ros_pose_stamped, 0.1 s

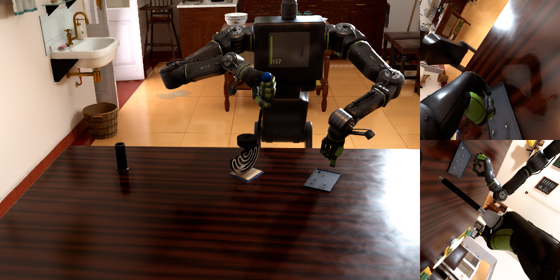R 531 -94 322, 96 10 -28, -16 96 -23, 0, tips 35 63 103, 20 36 70, 5 35 69, -9 31 66, -21 29 63. L 445 147 47, 12 -20 -97, 97 -16 15, 0, tips 17 -36 106, 19 -58 108, 7 -44 74, -10 -40 66, -22 -39 60. Base. Camera 1986 -103 828, -91 -11 -40, -11 99 -4
right_pose: {position: {x: 0.5305, y: -0.0940, z: 0.3224}, orientation: {x: -0.134, y: 0.788, z: -0.041, w: 0.600}}
right_gripper: {position: 0.0000}
right_thumb: {thumb_x: 0.0351, thumb_y: 0.0628, thumb_z: 0.1030}
right_index: {index_x: 0.0198, index_y: 0.0363, index_z: 0.0695}
right_middle: {middle_x: 0.0053, middle_y: 0.0352, middle_z: 0.0694}
right_ring: {ring_x: -0.0091, ring_y: 0.0310, ring_z: 0.0656}
right_little: {little_x: -0.0209, little_y: 0.0292, little_z: 0.0632}
left_pose: {position: {x: 0.4451, y: 0.1468, z: 0.0469}, orientation: {x: 0.762, y: 0.637, z: -0.017, w: 0.115}}
left_gripper: {position: 0.0000}
left_thumb: {thumb_x: 0.0172, thumb_y: -0.0361, thumb_z: 0.1062}
left_index: {index_x: 0.0186, index_y: -0.0578, index_z: 0.1082}
left_middle: {middle_x: 0.0066, middle_y: -0.0435, middle_z: 0.0743}
left_ring: {ring_x: -0.0098, ring_y: -0.0403, ring_z: 0.0659}
left_little: {little_x: -0.0217, little_y: -0.0395, little_z: 0.0599}
base: {forward: 0.0000, left: 0.0000, turn_left: 0.000}

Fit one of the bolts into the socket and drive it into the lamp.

right_pose: {position: {x: 0.5022, y: -0.0993, z: 0.3167}, orientation: {x: -0.158, y: 0.775, z: -0.026, w: 0.611}}
right_thumb: {thumb_x: 0.0341, thumb_y: 0.0650, thumb_z: 0.1019}
right_index: {index_x: 0.0212, index_y: 0.0452, index_z: 0.0585}
right_middle: {middle_x: 0.0054, middle_y: 0.0452, middle_z: 0.0565}
right_ring: {ring_x: -0.0099, ring_y: 0.0401, ring_z: 0.0508}
right_little: {little_x: -0.0212, little_y: 0.0394, little_z: 0.0468}
left_pose: {position: {x: 0.4452, y: 0.1468, z: 0.0469}, orientation: {x: 0.762, y: 0.637, z: -0.017, w: 0.115}}
left_index: {index_x: 0.0184, index_y: -0.0572, index_z: 0.1074}
left_middle: {middle_x: 0.0066, middle_y: -0.0437, middle_z: 0.0744}
left_ring: {ring_x: -0.0098, ring_y: -0.0403, ring_z: 0.0660}
left_little: {little_x: -0.0216, little_y: -0.0395, little_z: 0.0600}
